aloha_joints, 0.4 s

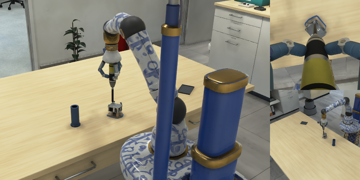R joints -21 30 -40 88 19 70 111, 540 -59 199, -3 -1 -100, -67 -74 3, 29, tips 0 -23 132, 23 12 132, -16 9 132. Torso joints 456. Base. Camera -744 821 884, 70 -56 -43, -61 -79 3
[-0.373, 0.528, -0.694, 1.531, 0.328, 1.227, 1.936, 0.20, 0.000, -0.023, 0.132, 0.023, 0.012, 0.132, -0.016, 0.009, 0.132, 0.456, 0.000, 0.000, 0.000]

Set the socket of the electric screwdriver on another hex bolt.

[-0.372, 0.532, -0.692, 1.526, 0.330, 1.227, 1.937, 0.10, 0.000, -0.007, 0.121, 0.004, -0.001, 0.117, 0.002, -0.001, 0.117, 0.456, 0.000, 0.000, 0.000]
